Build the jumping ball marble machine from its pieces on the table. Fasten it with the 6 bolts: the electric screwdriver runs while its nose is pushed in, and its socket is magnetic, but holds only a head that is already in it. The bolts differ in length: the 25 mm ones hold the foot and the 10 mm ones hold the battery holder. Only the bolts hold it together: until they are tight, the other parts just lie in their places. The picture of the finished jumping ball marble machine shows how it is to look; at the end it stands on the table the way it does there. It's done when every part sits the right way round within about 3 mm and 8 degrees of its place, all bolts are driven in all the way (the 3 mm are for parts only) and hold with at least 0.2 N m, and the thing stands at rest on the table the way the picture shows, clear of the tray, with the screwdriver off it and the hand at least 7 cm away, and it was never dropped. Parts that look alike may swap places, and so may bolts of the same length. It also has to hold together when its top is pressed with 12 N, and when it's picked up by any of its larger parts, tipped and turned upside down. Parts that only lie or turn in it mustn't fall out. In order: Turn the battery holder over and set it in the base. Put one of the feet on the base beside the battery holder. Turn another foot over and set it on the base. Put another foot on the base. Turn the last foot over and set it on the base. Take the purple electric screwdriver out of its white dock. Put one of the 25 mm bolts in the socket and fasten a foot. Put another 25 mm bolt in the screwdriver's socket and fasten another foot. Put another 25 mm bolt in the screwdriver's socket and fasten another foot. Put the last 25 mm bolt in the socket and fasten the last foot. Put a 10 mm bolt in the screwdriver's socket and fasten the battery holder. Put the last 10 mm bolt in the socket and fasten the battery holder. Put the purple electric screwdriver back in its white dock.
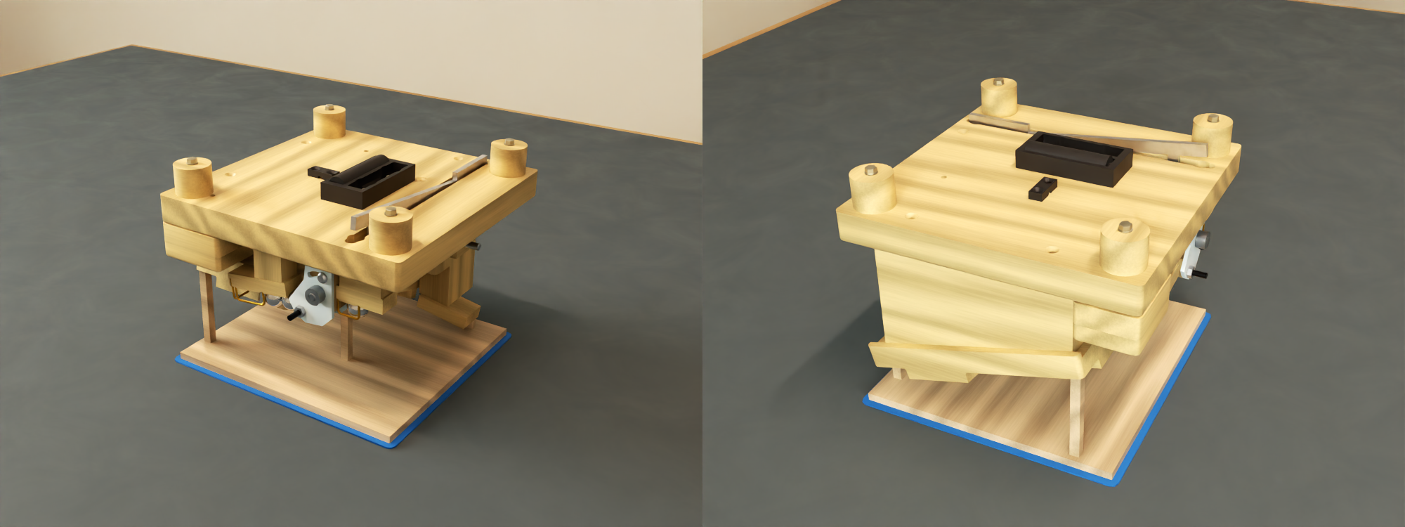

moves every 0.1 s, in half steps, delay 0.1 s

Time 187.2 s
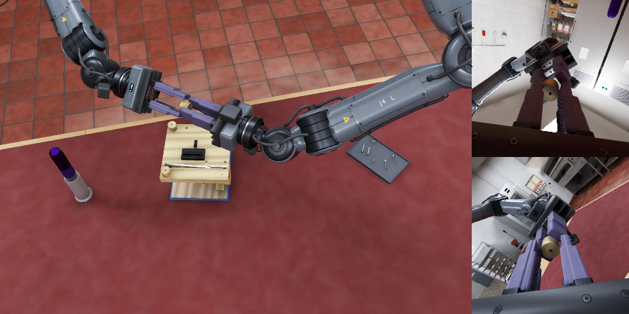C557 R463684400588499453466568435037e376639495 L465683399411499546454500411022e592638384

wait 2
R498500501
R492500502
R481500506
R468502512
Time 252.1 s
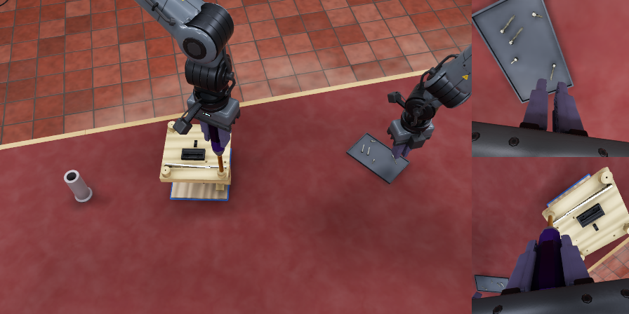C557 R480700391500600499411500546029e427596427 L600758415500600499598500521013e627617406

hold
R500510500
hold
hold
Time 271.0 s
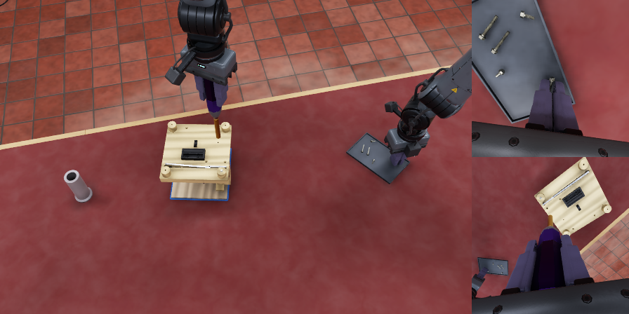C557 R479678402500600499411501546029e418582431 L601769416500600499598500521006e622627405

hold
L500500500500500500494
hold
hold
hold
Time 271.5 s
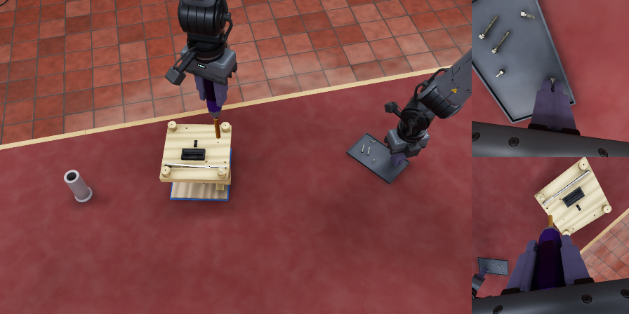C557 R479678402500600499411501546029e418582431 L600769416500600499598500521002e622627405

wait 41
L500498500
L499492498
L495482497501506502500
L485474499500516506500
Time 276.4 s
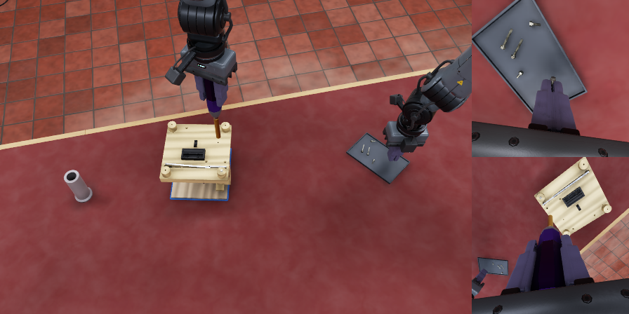C557 R479678402500600499411501546029e418582431 L593761415490600500599509489002e626620405

L434474490490584526500
L429474489484588528500e497490490
L430472491478586530500
L430472491474586530500
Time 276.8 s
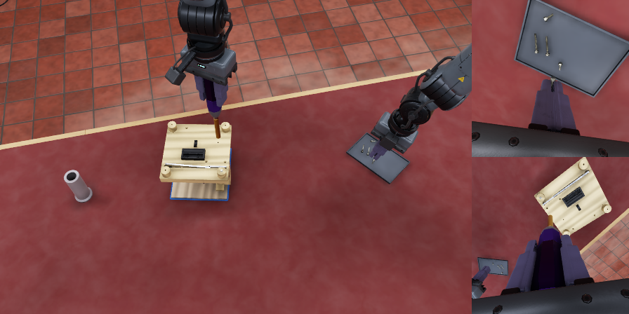C557 R479678402500600499411501546029e418582431 L577755413471596502569523431002e626617404

L434472492471584528500
L431472489468582530500
L431472487464580531500
L432474486460578532500
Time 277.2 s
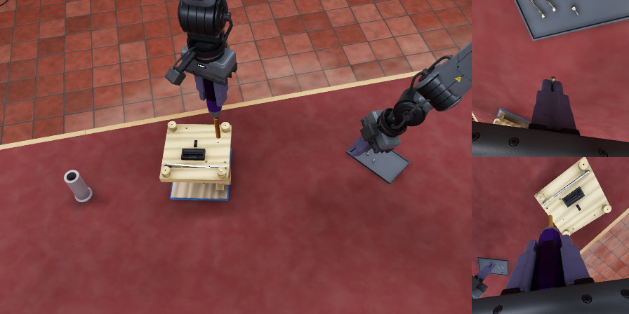C557 R479678402500600499411501546029e418582431 L560747411450586506501508400002e625617403

L433474488456574533500
L433470488450572533500e487508485
L434468490445570533500
L436470489445568533500
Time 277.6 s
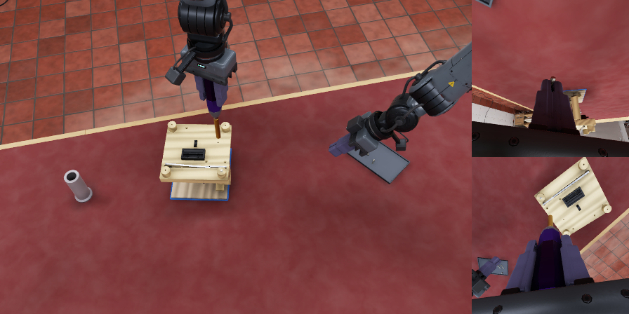C557 R479678402500600499411501546029e418583431 L547741409435576508456472414002e622619400

L436472491443564533500
L438472491438560535500
L436474491433556534500
L436480491431554535500
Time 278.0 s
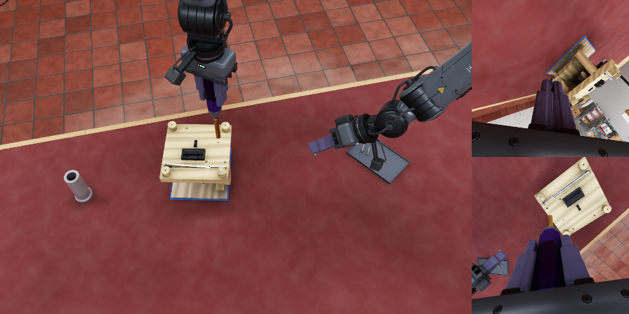C557 R479678402500600499411501546029e418583431 L533735408422562511439430464002e618623397

L434486490430550536500
L432488491430546536500
L430488491425542535500
L429486488423538536500
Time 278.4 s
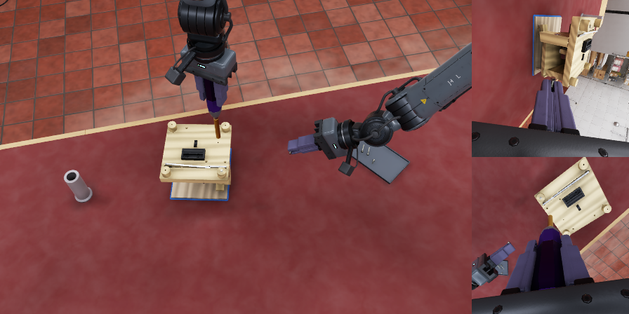C557 R479678402500600499411501546029e418583431 L519732406412545513459413528002e610631394

L431486487421534536500
L431488489419530537500
L432490493419524535500
L432490493419520535500
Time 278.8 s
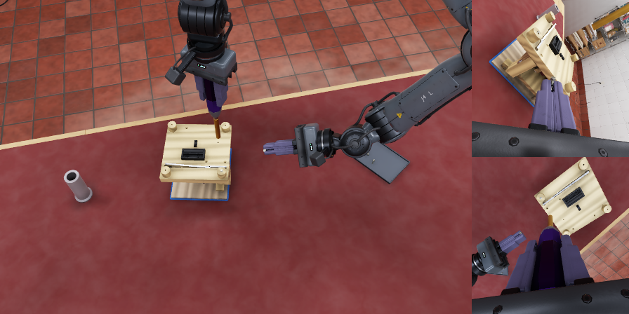C557 R479678402500600499411501546029e418583431 L504730404405528514495441581002e599641392

L434490490425516533500
L436492491438510529500e439540501
L437494495454506521500
L441498498472502511500
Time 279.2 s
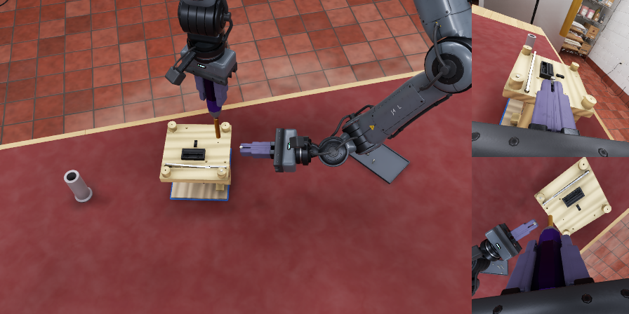C557 R479678402500600499411501546029e418582431 L489728402402512514513490599002e587650392

L450500502487500504500
L467502502
L481502500
hold
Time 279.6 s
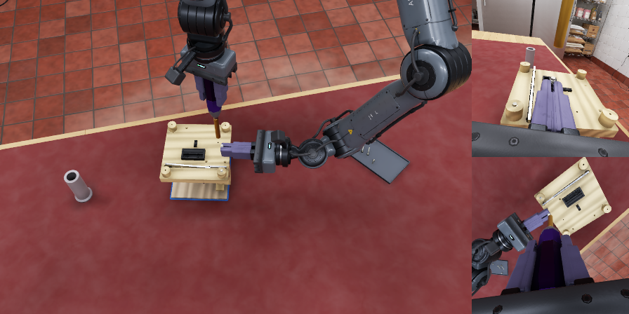C557 R479678402500600499411501546029e418582431 L480728402401509513514500599002e581652392

hold
hold
hold
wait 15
R500506500
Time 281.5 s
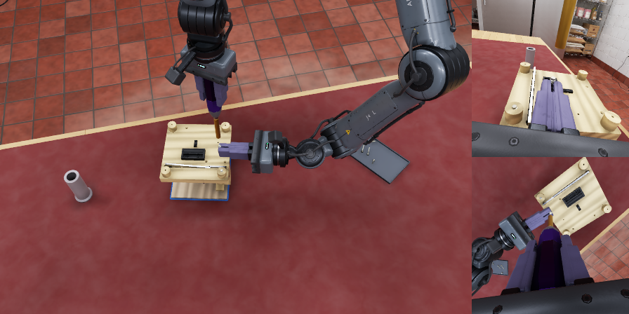C557 R479678402500600499411501546029e418582431 L479728402401509513513500599002e581652392

R500516500
R501528502
R501534504e507516496
R501528504
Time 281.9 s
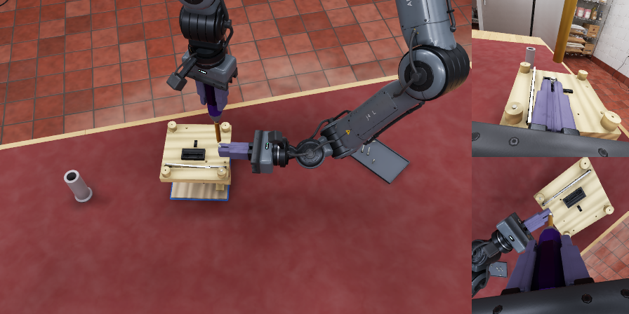C557 R479684402500600499411501546029e419586430 L479728402401509513513500599002e581652392

R500516500
L500498500
hold
hold
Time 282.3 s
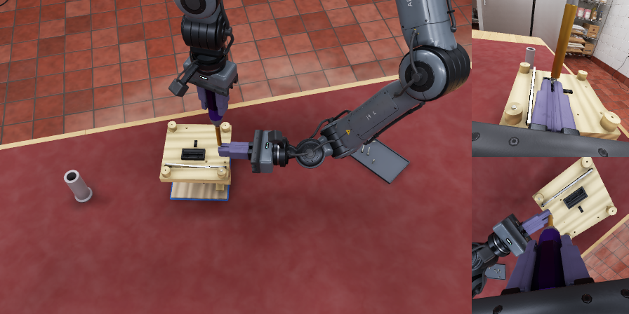C557 R479686403500600499411501546029e419587430 L479728402401509513513500599002e582652392

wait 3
R500502500
R500514500
R500526500
R500520500
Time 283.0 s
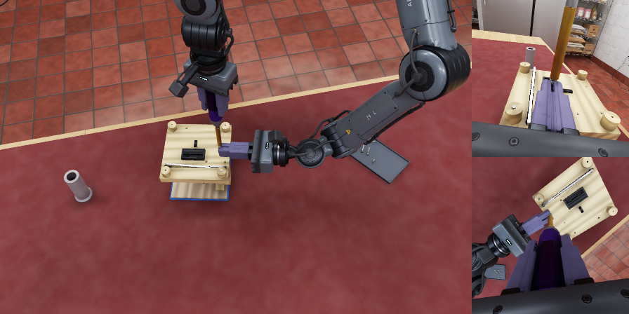C557 R479689402501600499411501546029e419589430 L480729402401510513513500599002e582652392

hold
R496502501
R499498503
R501498502
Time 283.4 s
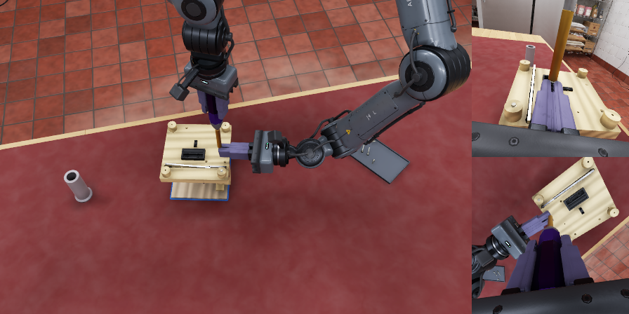C557 R479689402500600499411501546029e419588430 L479729402401510513513500599002e582652392

hold
hold
hold
hold
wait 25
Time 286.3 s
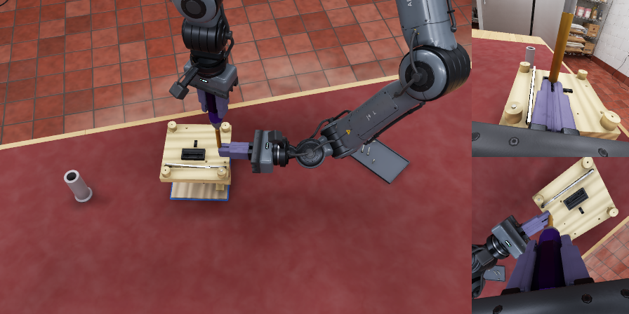C557 R479688402500600498411501546029e419588430 L479728402401510513513500599002e582652392

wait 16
L499498498501500502516
hold
hold
L500498500
hold
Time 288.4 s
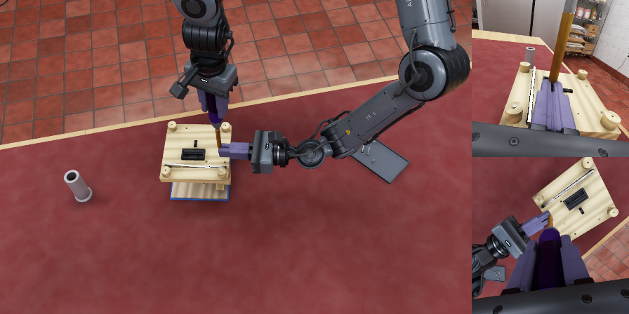C557 R479688403500600499411501546029e419588430 L479728402401509513513500599012e581653392

R499502498
hold
hold
L502502499
L508500499
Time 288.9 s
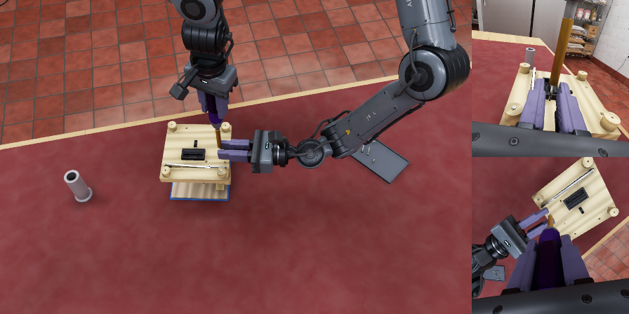C557 R479689403500600499411501546029e419589430 L479728402401509513513500599018e582653392

R501498502 L518498498499500498500
R500498513 L533494498503500495500
R501500529 L546492500507500489503
R505504553 L559492508515498480500e560450491
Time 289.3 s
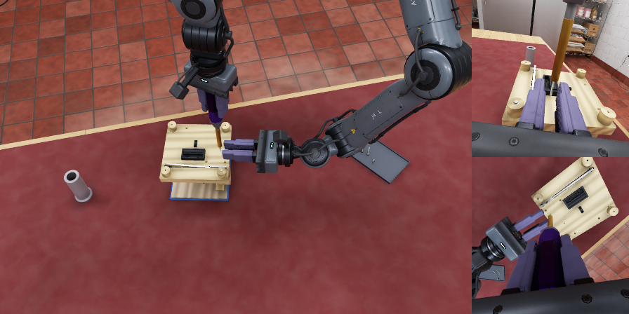C557 R479689405500600499411501546029e418589430 L485727402402511513513498599018e587648391

R506506572 L571496517520496470500
R509502579 L583510523527492460500e581436503
R508500575 L590526523531488452495
R506500557 L597536527530486450500e569446519
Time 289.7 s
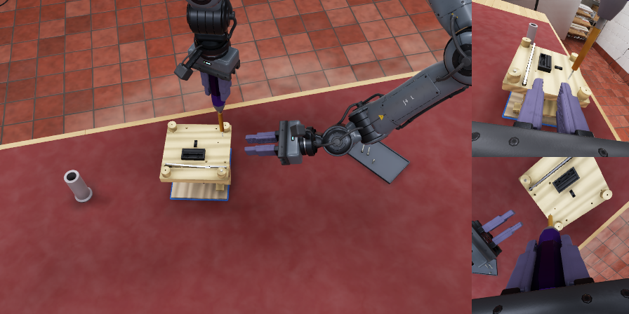C557 R481690420500600498411501546029e416590431 L501728406407534512505478598021e604635391

R503500535 L600538528530482450492
R503500516 L598538531530478450500
R502500506 L597536534526476451500
L600534535524474452500
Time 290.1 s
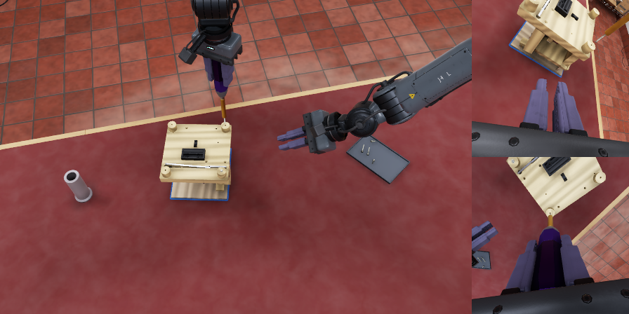C557 R482690427500600499411501546029e416591431 L523736412424564510479460589013e615625395

L604534535522470451497
L604536535519468450507
L602536536515466451500e525490524
L599534533512464452500
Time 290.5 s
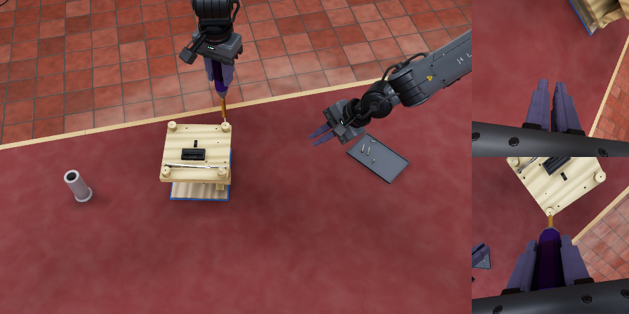C557 R481690427500600499411501546029e416591431 L548745421454589507440463571010e622621400

L598534531510462453500
L597534527506462454500
L593534527503464457503
L575532524501468464503
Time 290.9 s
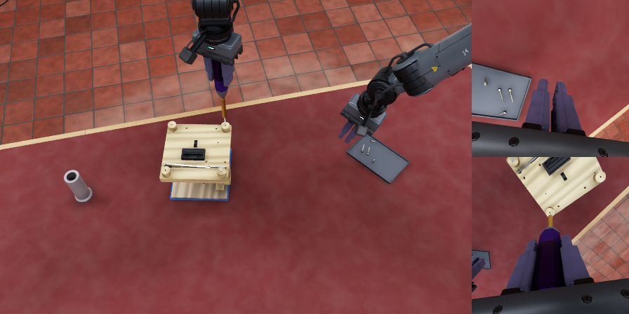C557 R481690427500600499411501546029e416591431 L567751427482598504416482551013e623622402

L554528518500476473495
L533522510499486484500
L518516505499494490500
L507510502499498496504
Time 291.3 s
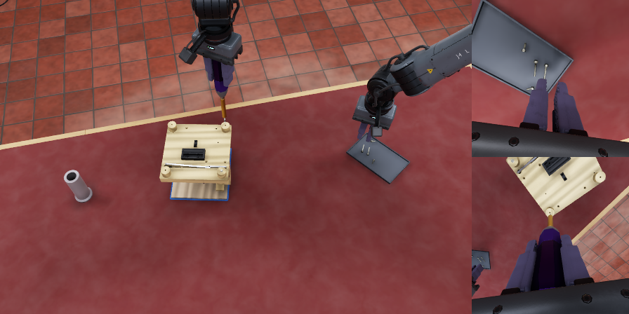C557 R482690427500600499411501546029e416591431 L578757430500600502407499537006e620626402

hold
hold
hold
hold
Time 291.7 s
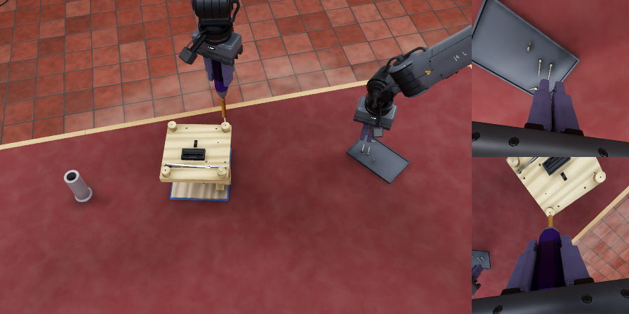C557 R481690427500600499411501546029e416591431 L578758431500600501407499537007e620627402

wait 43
R499504498
R499508496
R499510498
R499510498
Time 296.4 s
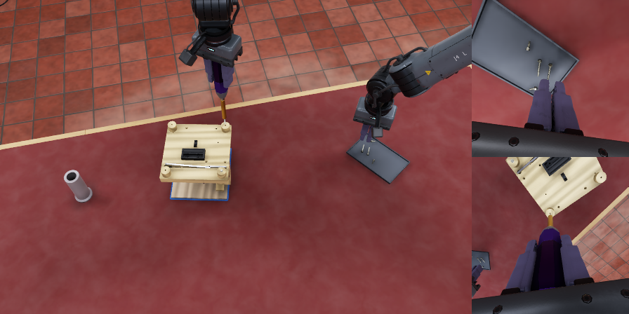C557 R481692426500600499411501546029e416592431 L578758430500600501407499537007e620627402

R499508498
R499504498
hold
hold
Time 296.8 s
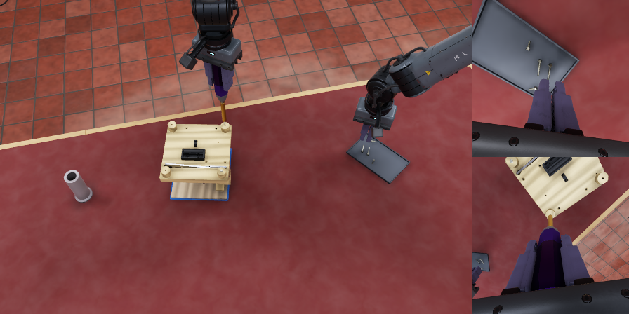C557 R481694426500600499411501546029e416593431 L578758430500600501407499537007e620627402

hold
hold
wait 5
R500500500
R500506500
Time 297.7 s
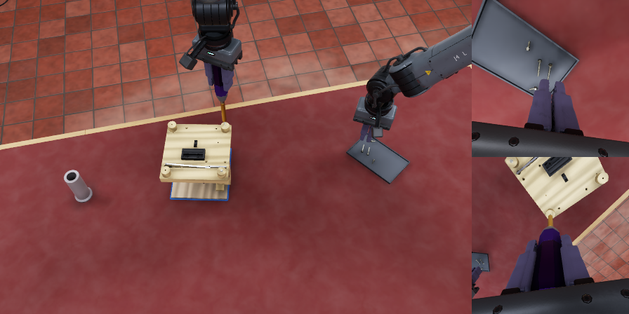C557 R481694426500600499411501546029e416593431 L578758430500600501407499537007e620627402

R500510500
R498510501
R498510501e504500499
R499510498
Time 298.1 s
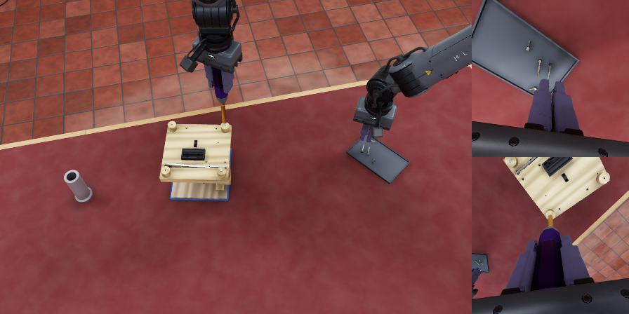C557 R481696426500600499411501546029e417595430 L578758430500600501407499537007e620627402

R501508497
R500506500
hold
hold
hold
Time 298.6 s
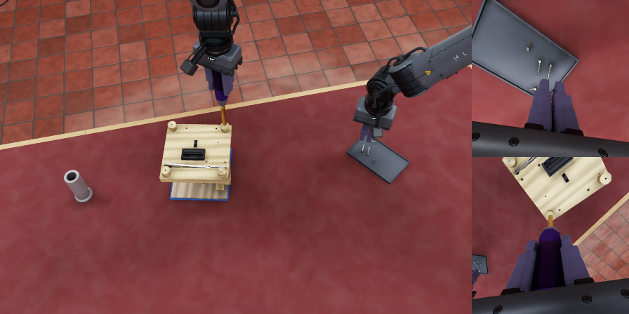C557 R481697426500600499411501546029e417595430 L578758430500600501407499537007e620627402

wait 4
R501502502
R501502504
hold
hold
hold
R498502501
hold
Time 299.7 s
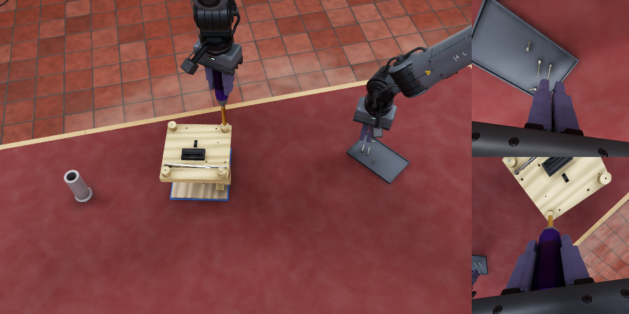C557 R481697426500600498411501546029e417595430 L578758430500600501407499537007e620627402

hold
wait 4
R500500500
R500498500
hold
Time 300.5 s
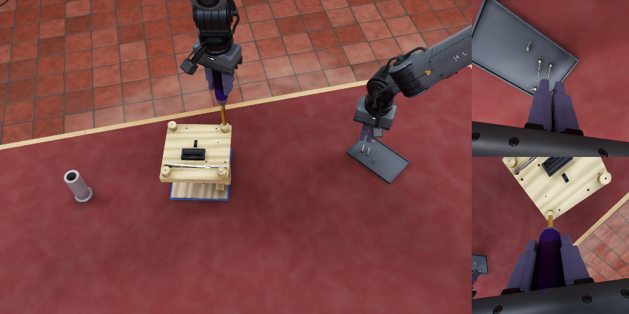C557 R481697426500600499411501546029e417595430 L578758430500600501407499537007e620627402

hold
hold
R500500500
R500502500
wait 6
R501502502
R501500504
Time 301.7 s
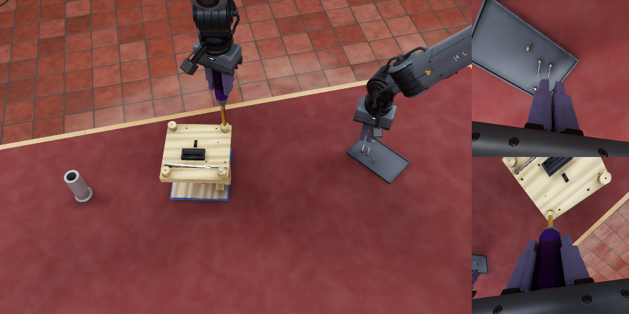C557 R481697426500600499411501546029e417595430 L578758430500600501407499537007e620627402

R502500506
hold
R500500500
R499500498
